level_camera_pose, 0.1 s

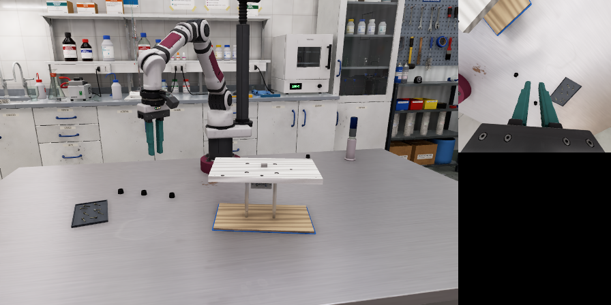R -214 254 893, -4 100 7, -71 2 -71, 17. Camera 449, 0 28 96, 100 1 0
R446564473496600507429502429017

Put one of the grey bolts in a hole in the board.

R434568475496600505422501438016
